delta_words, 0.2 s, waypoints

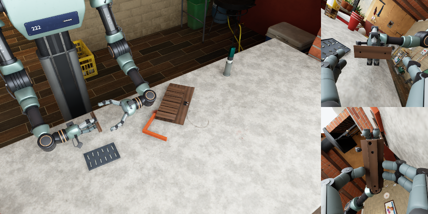R -302 872 784, 84 0 54, -27 87 42, 30, tips 0 -25 129, 12 22 131, -12 22 131. L -258 867 813, -84 0 -54, -47 -50 73, 118, tips 0 68 145, 12 -67 147, -12 -67 146. Base. Camera 964, 0 70 71, 100 0 0

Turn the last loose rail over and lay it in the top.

R right 0 close 14t500508496i500493497m500493498 L left 7 down 3 near 5 close 1t500500500i500501500m500500500 B500500500
